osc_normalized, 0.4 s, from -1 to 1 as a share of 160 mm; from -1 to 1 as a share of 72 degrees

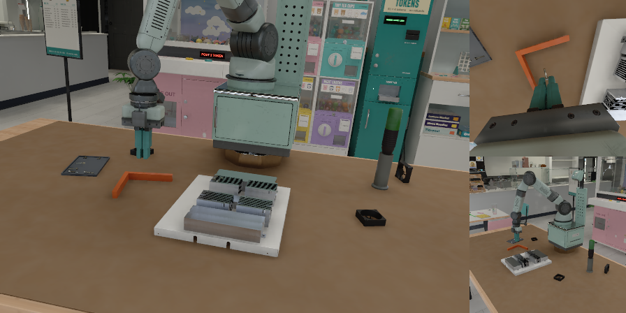R 350 -239 100, 4 0 -100, -14 99 0, 6. Camera 1210 152 428, -93 -17 -33, -20 98 7

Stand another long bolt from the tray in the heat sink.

[0.058, 0.543, 0.053, 0.074, -0.125, 0.433, 0.93]
